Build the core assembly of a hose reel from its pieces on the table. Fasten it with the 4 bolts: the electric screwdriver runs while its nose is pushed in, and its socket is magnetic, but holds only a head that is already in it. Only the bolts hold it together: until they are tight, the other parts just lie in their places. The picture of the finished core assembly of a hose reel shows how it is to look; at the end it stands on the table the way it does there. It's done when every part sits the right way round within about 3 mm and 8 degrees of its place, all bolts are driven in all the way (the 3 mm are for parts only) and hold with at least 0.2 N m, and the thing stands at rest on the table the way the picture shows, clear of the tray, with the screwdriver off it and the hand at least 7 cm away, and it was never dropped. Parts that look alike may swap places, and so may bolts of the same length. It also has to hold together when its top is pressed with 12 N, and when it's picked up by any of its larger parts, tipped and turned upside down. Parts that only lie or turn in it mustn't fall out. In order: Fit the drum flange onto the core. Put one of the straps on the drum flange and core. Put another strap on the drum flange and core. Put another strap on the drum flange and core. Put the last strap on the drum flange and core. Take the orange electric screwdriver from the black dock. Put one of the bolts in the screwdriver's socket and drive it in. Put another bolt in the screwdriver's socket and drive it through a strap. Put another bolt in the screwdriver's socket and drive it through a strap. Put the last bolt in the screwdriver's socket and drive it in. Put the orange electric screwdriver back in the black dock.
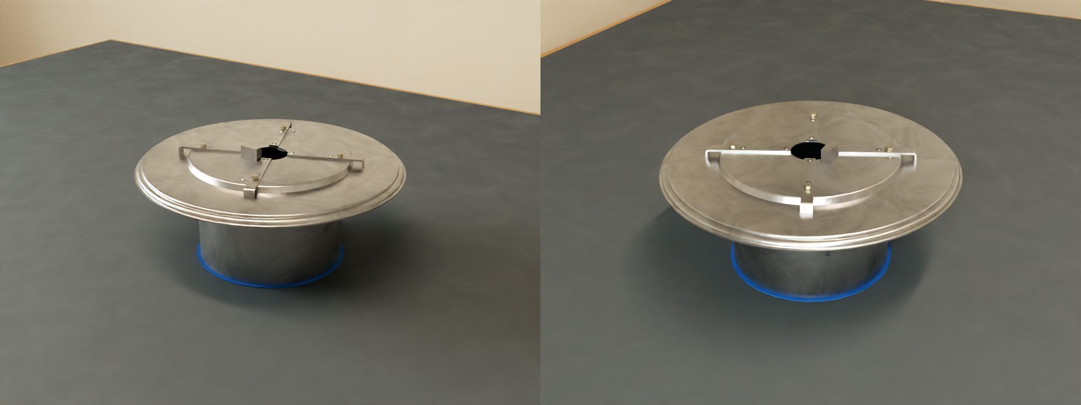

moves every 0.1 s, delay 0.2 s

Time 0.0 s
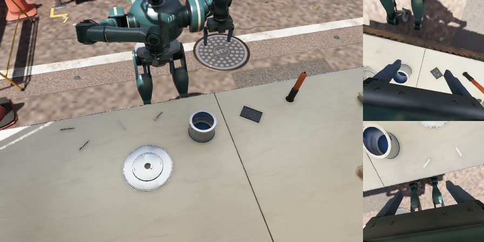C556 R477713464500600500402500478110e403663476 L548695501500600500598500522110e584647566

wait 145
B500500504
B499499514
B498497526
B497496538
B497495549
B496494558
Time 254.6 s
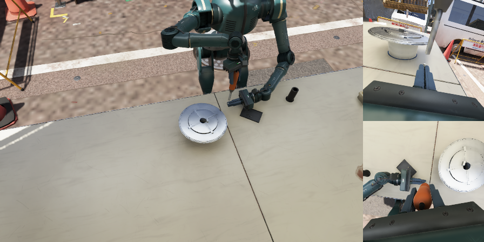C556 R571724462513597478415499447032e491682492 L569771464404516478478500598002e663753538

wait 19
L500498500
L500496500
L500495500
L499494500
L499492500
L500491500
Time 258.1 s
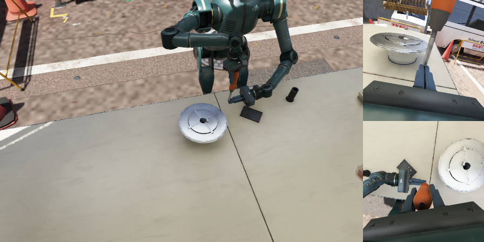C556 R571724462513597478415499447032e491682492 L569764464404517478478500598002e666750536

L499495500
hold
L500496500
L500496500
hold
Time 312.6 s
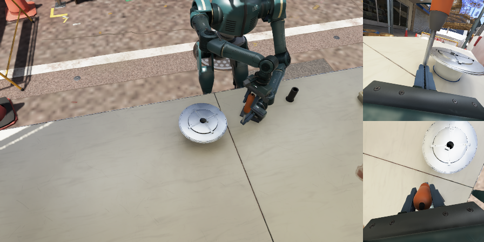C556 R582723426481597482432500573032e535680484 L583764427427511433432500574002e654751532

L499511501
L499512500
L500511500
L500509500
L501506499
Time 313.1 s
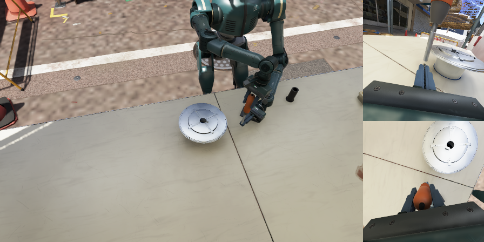C556 R582724426481597483432500573032e535680484 L582768427427510433432500574002e651753533

L500503500
hold
hold
hold
hold
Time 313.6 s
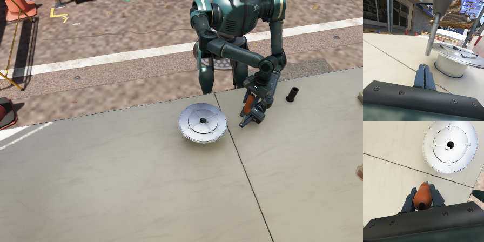C556 R582724426481597482432500573032e535680484 L582770427427510433432500574002e649753533

hold
hold
hold
hold
L500500500
hold
hold
L500500500
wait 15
L500499500
L500498500
L500497500
L500495500
L500494500
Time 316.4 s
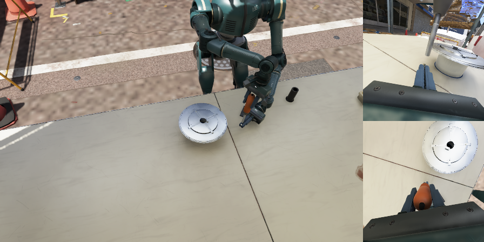C556 R582724426481597482432500573032e535680484 L582770427427510433432500574002e649753533

L500493501
L501493501
L501493500
L500494500
L500494500
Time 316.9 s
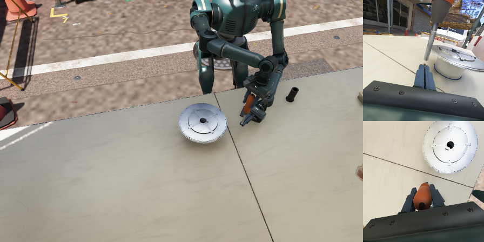C556 R582724426481597482432500573032e535680484 L583767427427511433432500574002e652752533

L501495500
L500495500
L500495500
L500495500
hold
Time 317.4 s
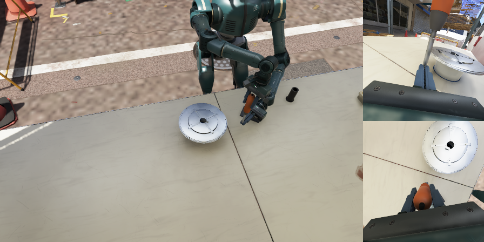C556 R582724426481597482432500573032e535680484 L583764427427511433432500574002e654751532

L499496500
L499496500
hold
L499496500
L499496500
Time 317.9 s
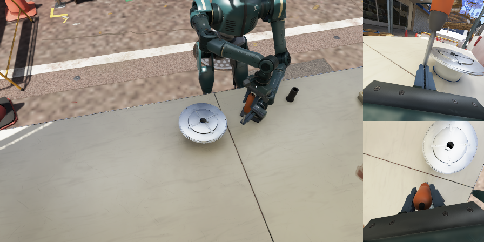C556 R582723426481597482432500573032e535680484 L583763427427511433432500574002e655750531

L499496500
L500496500
hold
L500496500
hold
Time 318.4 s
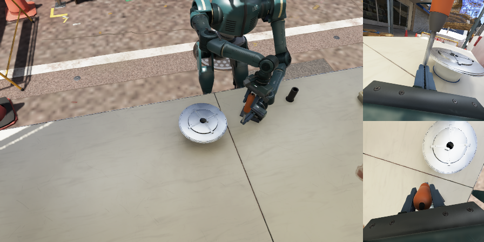C556 R582723426481597482432500573032e535680484 L583763427427511433432500574002e655750531

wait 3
L500498501
L500500500
L500502500
L499502500
hold
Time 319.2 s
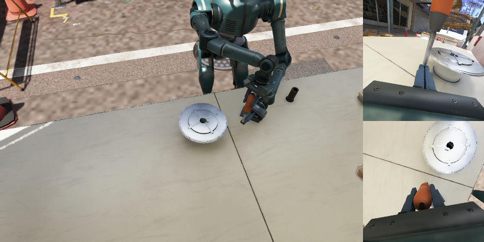C556 R582723426481597482432500573032e535679484 L583763426427511433432500574002e655750531

hold
L500500500
hold
hold
hold
hold
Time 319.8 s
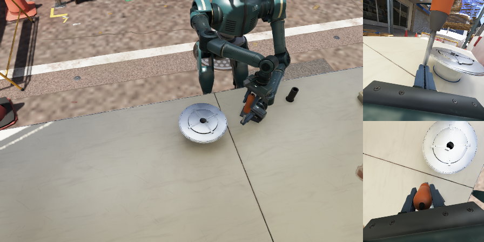C556 R582723426481596482432500573032e535680484 L582764426427511433432500574002e654751531

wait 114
L500498501500500500509
hold
L500499500
L500499500499500501509
hold
hold
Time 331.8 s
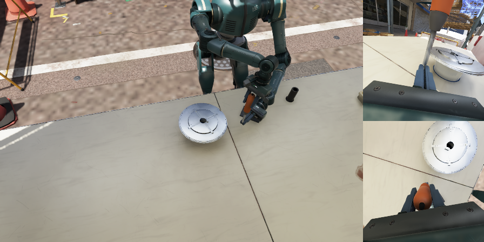C556 R582723426481597482432500573032e535680484 L583764427427512433432500574002e655750531

L500498500
hold
hold
L500497500
hold
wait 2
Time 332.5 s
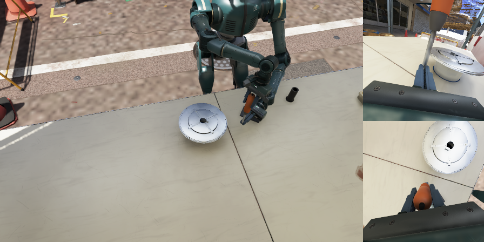C556 R582723426481597482432500573032e535680484 L583764427427511433432500574002e654751532

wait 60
L499498500500500500505
hold
hold
hold
L500498501
L500497501
L500496500
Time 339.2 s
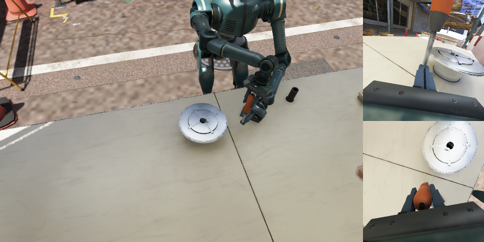C556 R582723426481597482432500573032e535680484 L582763427427512433432500574002e655750531

L500496500499500501500
L500496500
hold
hold
hold
